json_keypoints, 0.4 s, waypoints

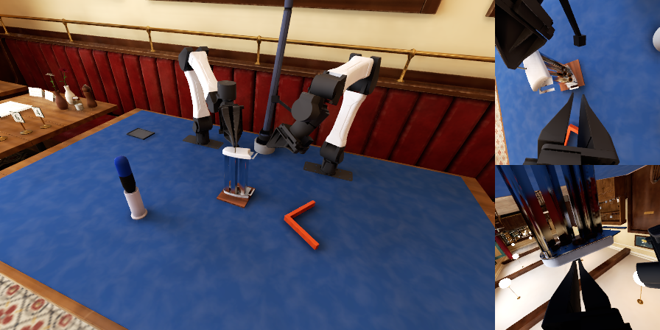R 354 -5 215, 86 50 2, -50 86 6, 5. L 269 87 191, 14 -51 -85, -81 43 -40, 15. Camera 900 226 560, -77 -26 -58, -35 94 4
{"right": {"points": [250.2, -65.4, 212.6, 360.1, -15.7, 214.0, 347.4, 5.9, 215.6]}, "left": {"points": [251.4, 148.6, 292.2, 254.5, 94.7, 183.6, 282.6, 79.6, 197.5]}}

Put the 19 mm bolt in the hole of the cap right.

{"right": {"points": [250.9, -65.1, 212.4, 359.9, -13.8, 212.7, 349.0, 4.8, 214.0]}, "left": {"points": [251.2, 149.1, 291.7, 254.2, 94.8, 183.3, 282.3, 79.8, 197.3]}}
